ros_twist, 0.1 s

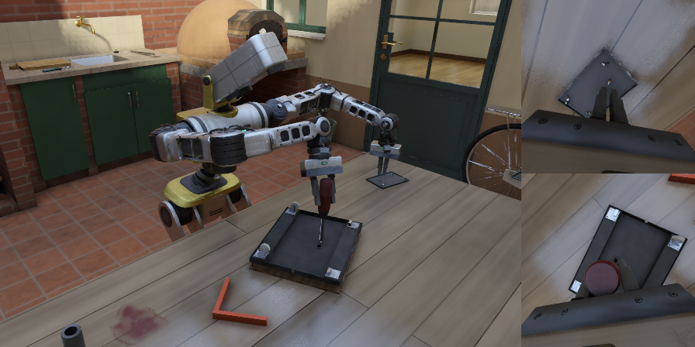R 462 31 174, 38 -19 -90, -46 -89 -1, 35. L 324 580 42, 0 0 -100, -94 -34 0, 7. Base. Camera 1088 -810 748, -66 62 -43, 68 73 1

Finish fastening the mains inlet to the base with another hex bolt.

right_twist: {linear: {x: 0.001, y: 0.008, z: -0.003}, angular: {x: 0.00, y: 0.00, z: 0.00}}
right_gripper: {position: 0.025}
left_twist: {linear: {x: 0.000, y: 0.000, z: 0.000}, angular: {x: 0.00, y: 0.00, z: 0.00}}
left_gripper: {position: 0.009}
cmd_vel: {linear: {x: 0.000, y: 0.000}, angular: {z: 0.00}}
